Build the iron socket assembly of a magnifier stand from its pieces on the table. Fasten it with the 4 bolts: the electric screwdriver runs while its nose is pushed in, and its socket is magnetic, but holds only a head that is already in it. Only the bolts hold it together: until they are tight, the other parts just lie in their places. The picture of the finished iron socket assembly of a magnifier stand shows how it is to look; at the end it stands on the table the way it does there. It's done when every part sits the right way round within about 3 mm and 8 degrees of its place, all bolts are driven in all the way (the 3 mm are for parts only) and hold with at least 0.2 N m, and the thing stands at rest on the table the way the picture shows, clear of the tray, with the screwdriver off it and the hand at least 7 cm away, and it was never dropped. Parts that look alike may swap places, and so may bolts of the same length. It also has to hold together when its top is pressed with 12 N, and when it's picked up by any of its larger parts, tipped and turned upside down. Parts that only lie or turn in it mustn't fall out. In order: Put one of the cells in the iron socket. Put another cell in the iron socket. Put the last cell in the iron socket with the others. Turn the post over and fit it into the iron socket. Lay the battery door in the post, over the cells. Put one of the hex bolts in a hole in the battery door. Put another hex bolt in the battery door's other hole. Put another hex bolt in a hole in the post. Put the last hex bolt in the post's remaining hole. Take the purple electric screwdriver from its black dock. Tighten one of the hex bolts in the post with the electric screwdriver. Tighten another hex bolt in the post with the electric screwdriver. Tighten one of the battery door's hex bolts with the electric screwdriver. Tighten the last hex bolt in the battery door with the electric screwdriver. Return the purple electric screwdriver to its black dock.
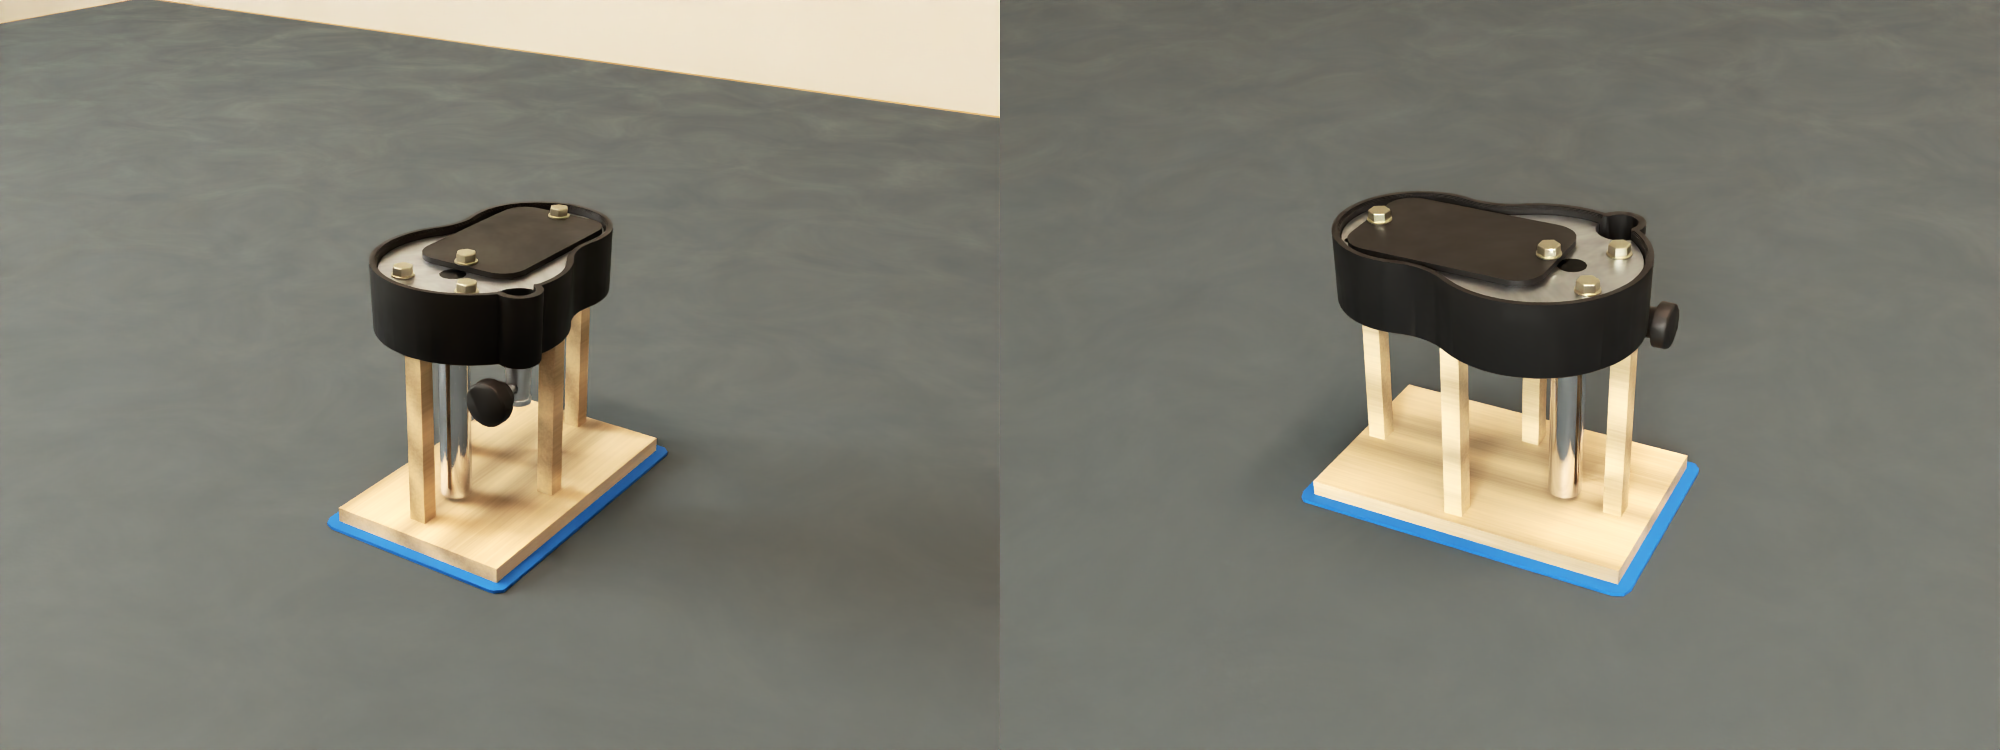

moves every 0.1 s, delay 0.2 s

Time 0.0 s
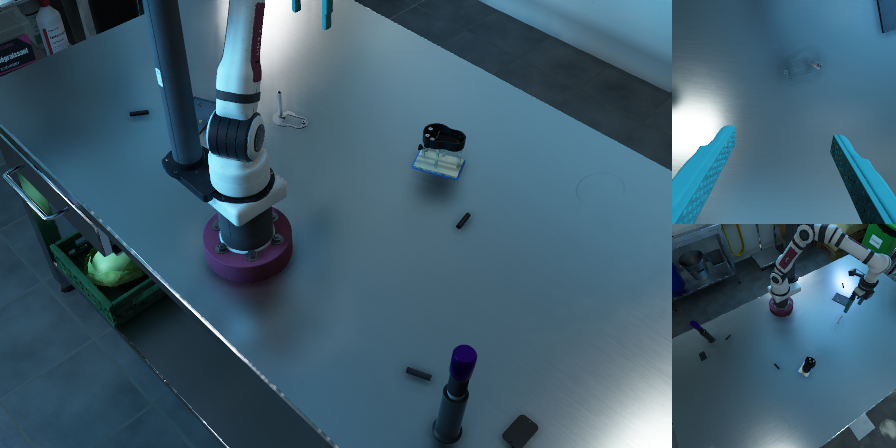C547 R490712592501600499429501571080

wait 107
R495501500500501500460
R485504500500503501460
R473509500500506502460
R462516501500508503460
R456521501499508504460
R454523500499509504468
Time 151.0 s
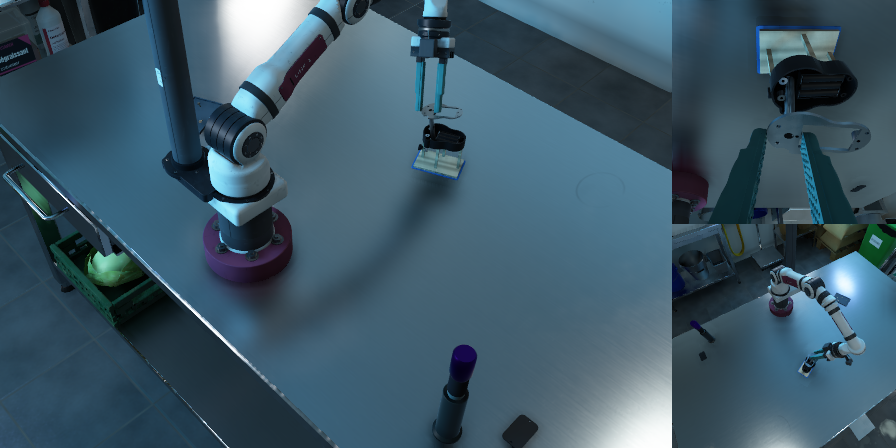C547 R551744557496585447591481464029

R502499499502500504500
R502499499502500504500
R502500499501500504500
R502500499501500504500
R502501499502500504500
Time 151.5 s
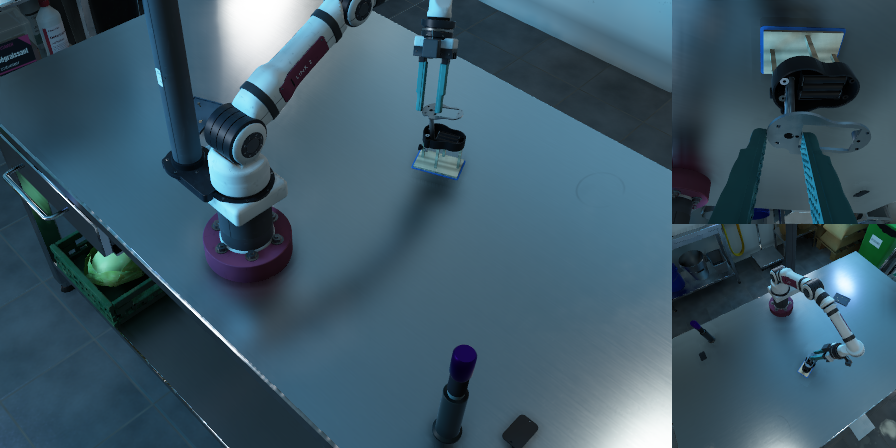C547 R552744557492586449592487464029

R503501500502500504500
R503502500501500504500
R502502499501500503500
R502503499502500503500
R503503499502499504500
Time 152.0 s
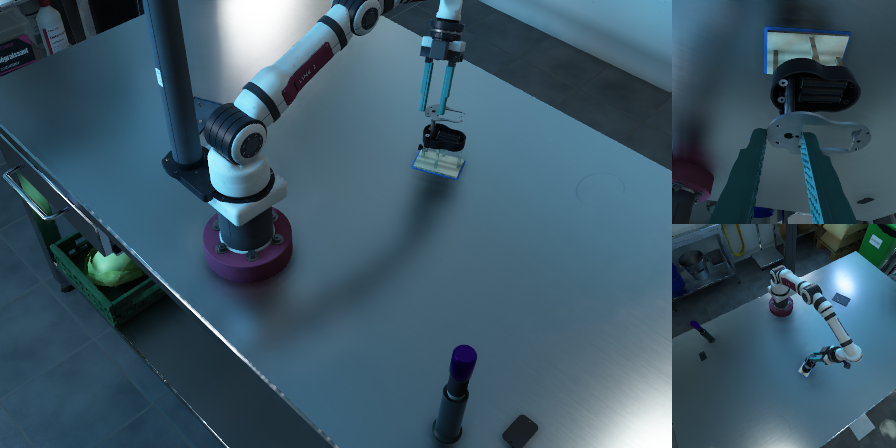C547 R553744556486586451593494463029

hold
R501501500500500501500
hold
hold
hold
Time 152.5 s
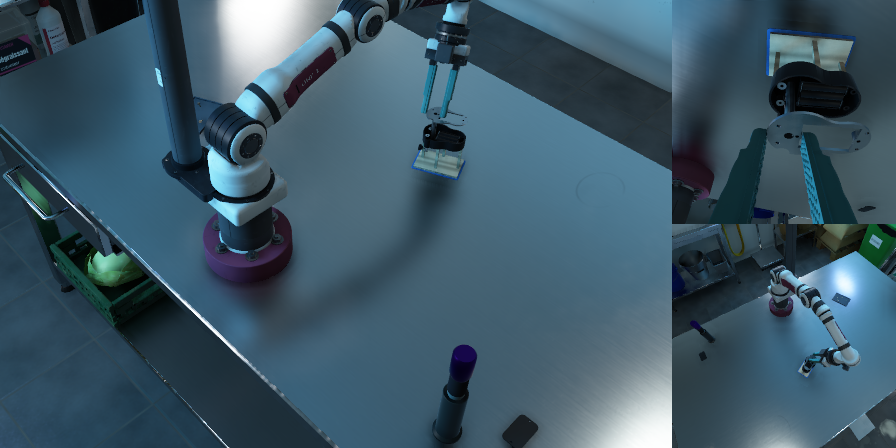C547 R554745556482586453593500464029

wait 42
R500503499
R501514499500500499500
R500526499501500499500
R500526500
R500514500501500499500
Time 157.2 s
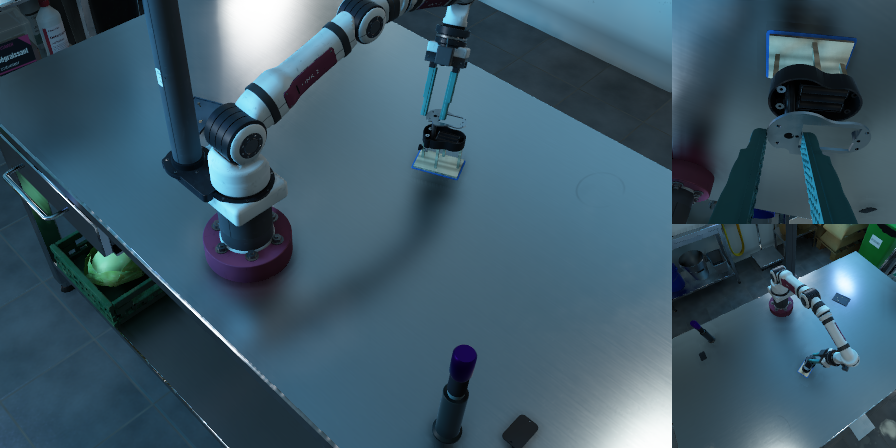C547 R554747556482586453593500463029

hold
hold
hold
hold
hold
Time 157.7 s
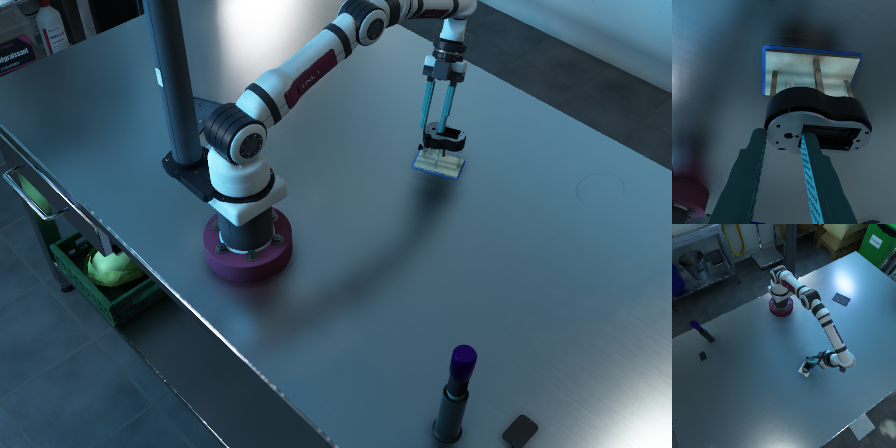C547 R554755556483587454593499463029

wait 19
R500500501500500500514
R500500501500500500510
R500500500
hold
hold
hold
hold
